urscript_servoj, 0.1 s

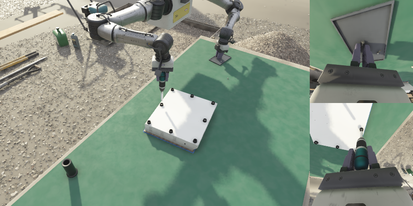R joints 76 103 -77 117 92 -88 72, 312 -556 250, 1 -1 -100, -84 -54 0, 31. L joints 56 43 -91 122 59 -80 -44, 351 138 22, -4 -7 -100, 82 -58 1, 10. Torso joints 316. Base. Camera 754 -1237 878, -41 58 -70, 82 58 -1
servoj([1.3250, 1.7984, -1.3456, 2.0487, 1.5998, -1.5278, 1.2511]) # right
rq_move(171) # right
servoj([0.9826, 0.7457, -1.5887, 2.1294, 1.0382, -1.3907, -0.7726]) # left
rq_move(229) # left
set_torso([0.316])
set_base([0.000, 0.000, 0.0000])

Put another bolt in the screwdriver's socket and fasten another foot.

servoj([1.4023, 1.7958, -1.3826, 2.0454, 1.6027, -1.5725, 1.2480]) # right
rq_move(255) # right
servoj([0.9679, 0.7431, -1.5907, 2.1146, 1.0256, -1.3810, -0.7822]) # left
rq_move(228) # left
set_base([0.000, 0.000, 0.0001])
